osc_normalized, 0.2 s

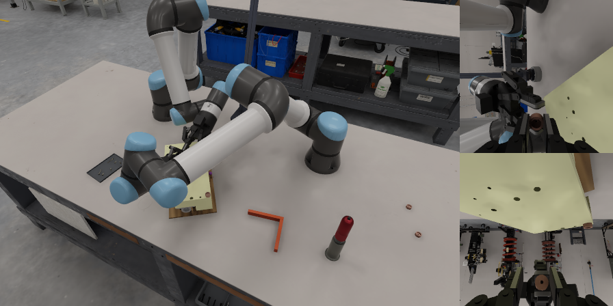R 412 -11 196, 91 0 -41, 0 100 0, 34. L 471 -2 210, -93 0 -38, 38 0 -93, 18. Camera 1020 484 911, -63 -35 -69, -46 89 -2

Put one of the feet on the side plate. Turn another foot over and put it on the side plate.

[0.029, -0.229, 0.006, 0.001, 0.181, 0.000, 0.20, 0.000, 0.001, 0.000, 0.000, 0.000, 0.000, 0.72]
